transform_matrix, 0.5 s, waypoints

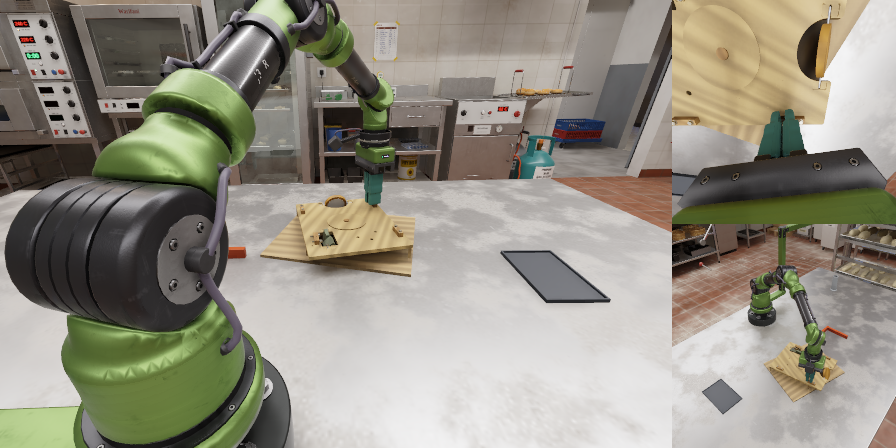R 507 -227 58, 0 -1 -100, 94 35 0, 6. Camera -174 -122 314, 90 -2 -43, -3 -100 -1
matrix: -0.345 0.938 0.003 0.507 0.938 0.346 -0.010 -0.227 -0.011 -0.001 -1.000 0.058; gripper: 0.006

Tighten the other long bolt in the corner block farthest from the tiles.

matrix: 0.239 0.971 0.002 0.510 0.971 -0.239 -0.009 -0.226 -0.008 0.004 -1.000 0.058; gripper: 0.020
